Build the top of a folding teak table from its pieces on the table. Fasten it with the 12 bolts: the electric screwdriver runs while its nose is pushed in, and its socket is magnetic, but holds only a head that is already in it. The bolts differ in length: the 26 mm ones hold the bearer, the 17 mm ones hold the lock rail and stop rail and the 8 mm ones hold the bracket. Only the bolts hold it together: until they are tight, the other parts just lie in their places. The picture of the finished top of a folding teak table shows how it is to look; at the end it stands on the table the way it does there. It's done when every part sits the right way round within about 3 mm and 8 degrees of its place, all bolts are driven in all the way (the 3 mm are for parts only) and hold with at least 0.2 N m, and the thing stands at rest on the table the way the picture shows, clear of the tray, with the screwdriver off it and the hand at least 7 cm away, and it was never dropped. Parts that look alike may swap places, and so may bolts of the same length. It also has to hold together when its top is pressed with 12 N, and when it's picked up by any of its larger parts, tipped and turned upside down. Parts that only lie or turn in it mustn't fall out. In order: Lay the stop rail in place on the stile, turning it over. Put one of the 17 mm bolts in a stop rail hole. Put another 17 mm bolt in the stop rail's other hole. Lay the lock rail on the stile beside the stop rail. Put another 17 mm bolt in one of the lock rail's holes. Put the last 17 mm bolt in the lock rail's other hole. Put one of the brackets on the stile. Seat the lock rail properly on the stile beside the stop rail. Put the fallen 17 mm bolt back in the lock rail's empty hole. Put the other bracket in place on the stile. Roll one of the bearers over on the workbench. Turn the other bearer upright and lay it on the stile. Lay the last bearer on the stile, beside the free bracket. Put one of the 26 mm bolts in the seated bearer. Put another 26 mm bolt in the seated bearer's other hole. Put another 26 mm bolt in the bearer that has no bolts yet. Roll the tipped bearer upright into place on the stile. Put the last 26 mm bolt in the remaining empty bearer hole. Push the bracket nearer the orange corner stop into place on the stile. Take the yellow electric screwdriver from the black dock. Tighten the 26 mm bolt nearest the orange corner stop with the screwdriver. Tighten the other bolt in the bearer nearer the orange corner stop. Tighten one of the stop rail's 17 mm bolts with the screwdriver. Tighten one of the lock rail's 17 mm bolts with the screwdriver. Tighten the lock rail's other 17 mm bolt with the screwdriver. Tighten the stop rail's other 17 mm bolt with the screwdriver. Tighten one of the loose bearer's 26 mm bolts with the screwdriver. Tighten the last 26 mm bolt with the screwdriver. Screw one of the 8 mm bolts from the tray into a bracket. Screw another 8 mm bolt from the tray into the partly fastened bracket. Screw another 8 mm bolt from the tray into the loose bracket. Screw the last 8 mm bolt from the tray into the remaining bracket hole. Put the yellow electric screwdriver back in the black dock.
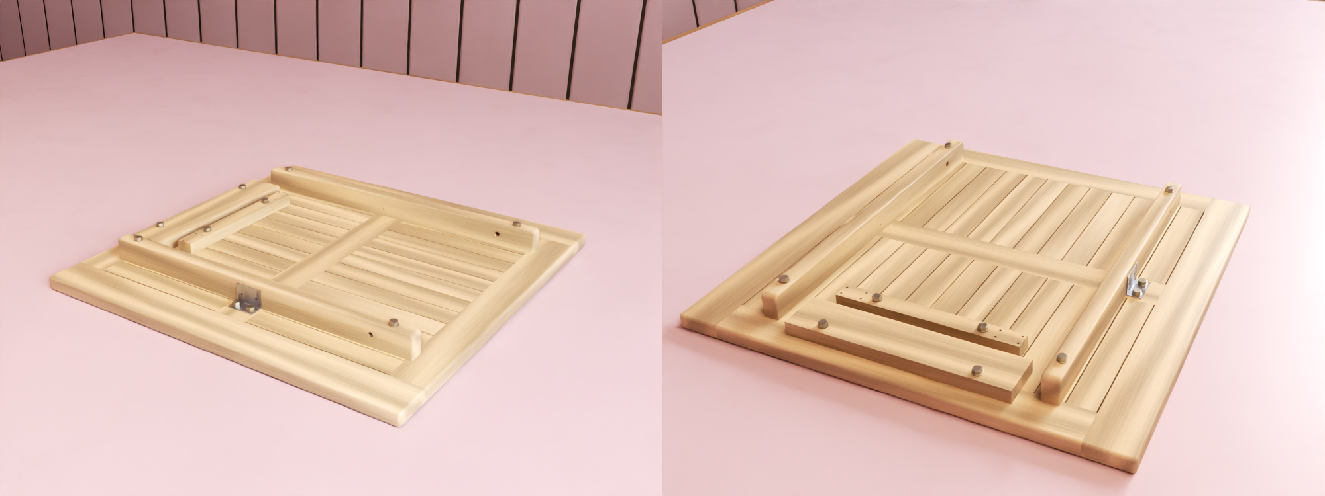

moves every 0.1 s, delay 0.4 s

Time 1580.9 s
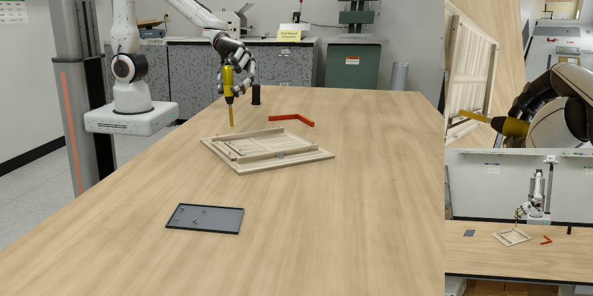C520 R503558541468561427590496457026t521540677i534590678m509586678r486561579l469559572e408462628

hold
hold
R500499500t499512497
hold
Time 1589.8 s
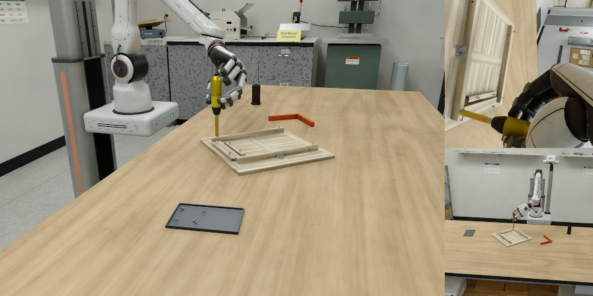C520 R493565536459560432587504451024t521542677i533589678m509585677r485561579l468559572e411462626

hold
hold
Rt509538486i498485495
R498503500
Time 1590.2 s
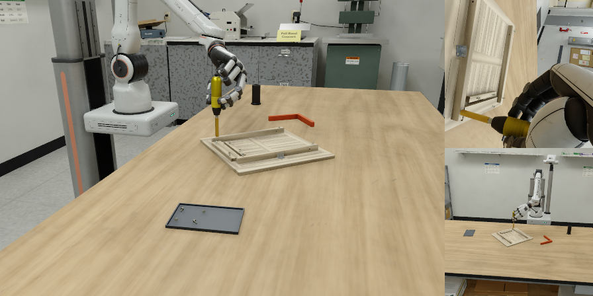C520 R493566536459560432587504451024t521542677i533589678m509585677r485561579l468559572e411462626

R499504500
Ri497484495
hold
hold
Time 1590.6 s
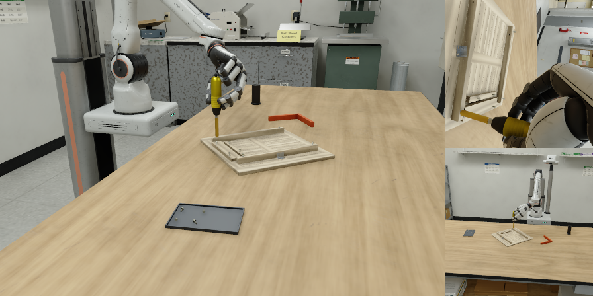C520 R493566536459560432587504452024t520541677i533588677m509584677r485561579l468559572e411462626

hold
hold
hold
hold
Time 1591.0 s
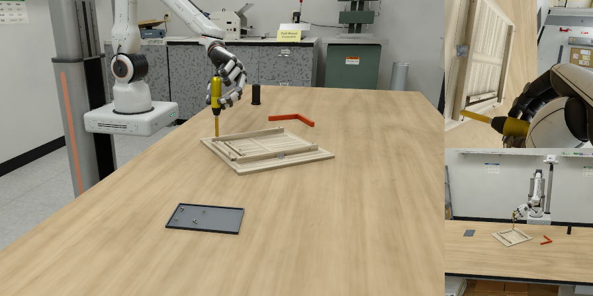C520 R493566536459560432587505451024t521541677i533588677m509585677r485562579l468559572e412462626

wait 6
R499502500t506533489i498486496m500487495
R499500500t505527492i499489497m500490496
R499499499501500500500t505523493i499491497m500492497
R502499495505500502500t504519495i499492498m500493498
R504500490508500505500t504517496i499493498m500494498
R507501487511501507500t503515496i499494498m500495498
R508502486513501507500t502514497
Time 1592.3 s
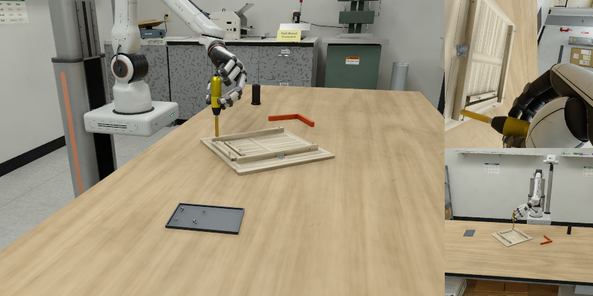C520 R493566536459560432587505451024t521541677i533589678m509585677r485562579l468559572e411462626

R509503485513500507500i499494499m499496498
R508503485512500507500t502513497
R507504487511500505500i499495499m500497499
R505503490509500504500
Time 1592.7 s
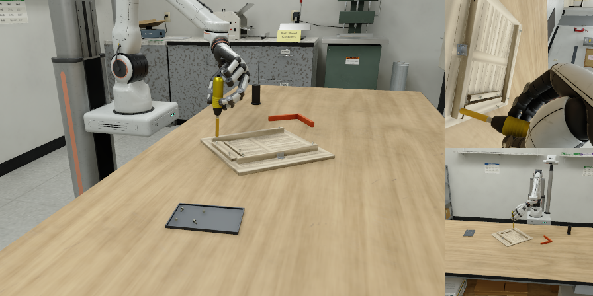C520 R495565533454564439586516452025t522541677i533590678m509585678r485562579l468559572e415463624

R502500495t503513497
R500498499
R499494500
R499491500499500499500t502512497
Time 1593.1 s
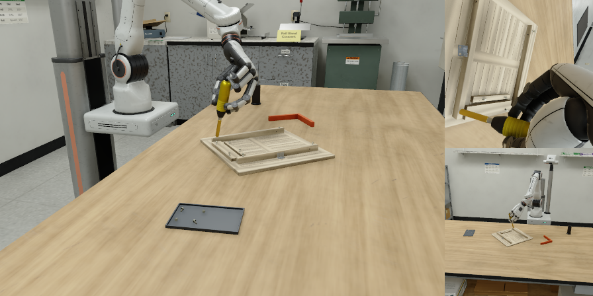C520 R498567528447569451584534457026t521540677i533589678m508585678r485562579l468559572e423465618

R498487502496500497500
R496485506493500496500
R493485510491500495500t500511497
R493487511491500494500
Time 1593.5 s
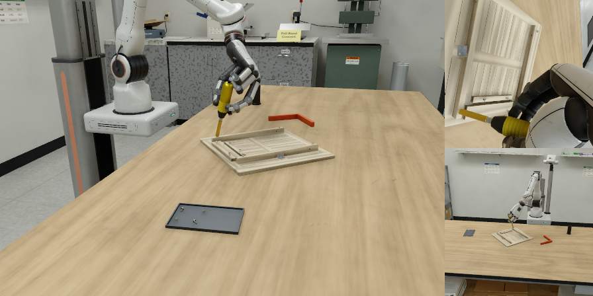C520 R499566526445570454583537458026t523541677i533590678m509586678r485562579l468559572e425465616

R496492507
Rt499511498
R500500499500500501500
hold
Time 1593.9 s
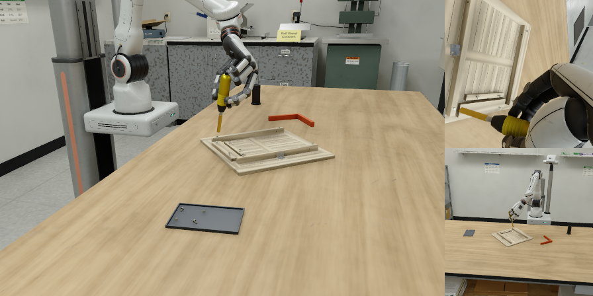C520 R498561528449569448584529455026t523542677i533591678m509586678r485562579l468559572e419463621

hold
Rm500495498
hold
Rt499511497
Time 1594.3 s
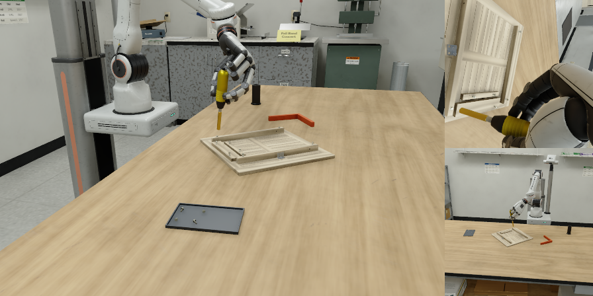C520 R497559529451568445585524454026t523541677i533591678m509586678r485562579l468559572e416463623

Ri500494499
hold
hold
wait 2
R496500497497500498500
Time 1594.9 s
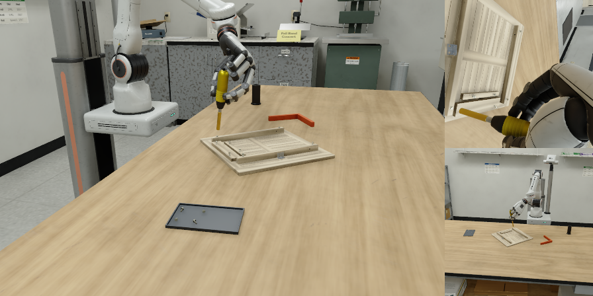C520 R497559529451568445585524454026t522541677i534590678m509586678r485562579l468559572e416463623

R491503492492500495500
R488506489489500493500
R488507488488500492500
R492505492491499494500
hold
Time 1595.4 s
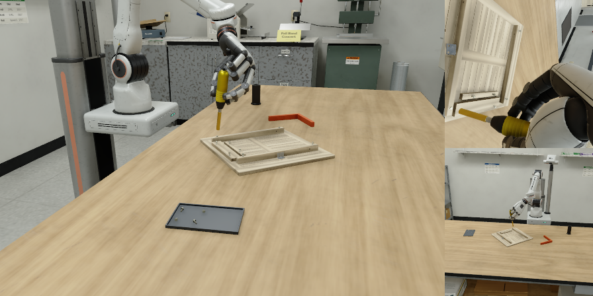C520 R497559529452567444586523453026t522541677i534590678m509586678r485562579l468559572e416463623

R499499500499500500500
hold
Rt499511497m499495497
hold
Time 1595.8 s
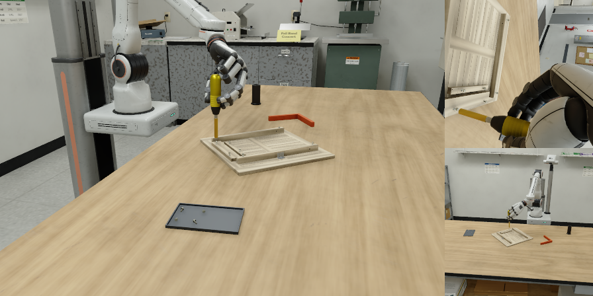C520 R493562524459562434587506451026t522541677i534590678m509586678r485562579l468559572e413462624

hold
Rm500495498
hold
Rt498511497
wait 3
Rt499511497
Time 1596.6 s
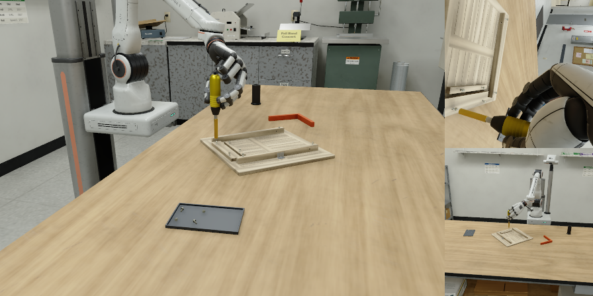C520 R493562523458562433587506451026t522541677i534590678m509586678r485562579l468559572e413462624

hold
R500500500t500511497
R500503499500502500500
R501505498500503500500
R501503498500502500500
hold
R499499501
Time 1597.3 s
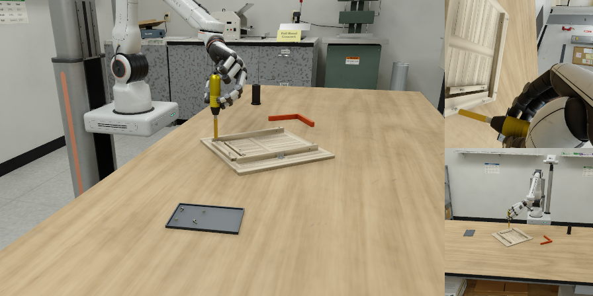C520 R493562523458562433587506451026t522541677i534590678m509586678r485562579l468559572e413462624

R499499501
hold
hold
hold
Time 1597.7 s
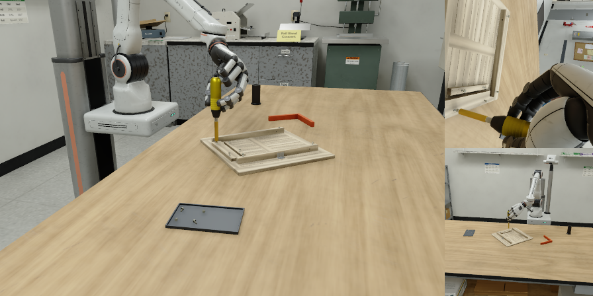C520 R493564523456562435586506449026t522541677i534590678m509586678r485562579l468559572e415463623

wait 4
R500500500
R500501500
R499501501
R499501501
R499501502
R498501502
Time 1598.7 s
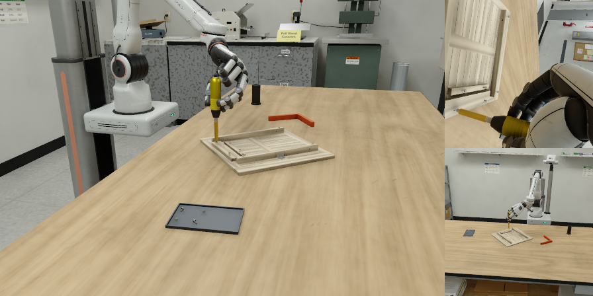C520 R493564523456562435586506449026t522541677i534590678m509586678r485562579l468559572e416463623

R498502501
R499503500
hold
hold
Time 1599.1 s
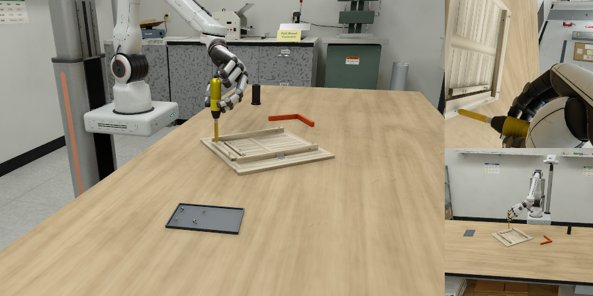C520 R493564523457562434586506449026t522541677i534590678m509586678r485562579l468559572e416463623

hold
hold
hold
hold
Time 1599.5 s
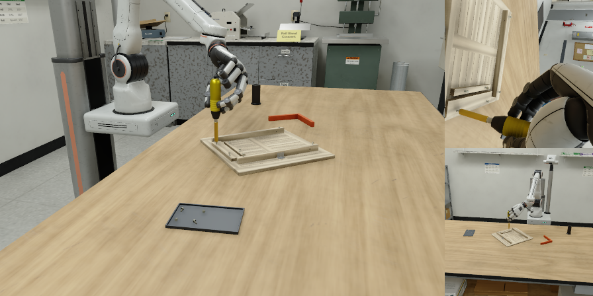C520 R493565523457562434586506449026t521541677i534590678m509586678r485562579l468559572e416463623

Rt502521494i499490497m499491496r500499501l501500502
R499503500t503533489i498485495m499486494r500499502
Rt503536487i497483494m499484493r500500501l501500501
R499502500t503537487i497482494m499484493
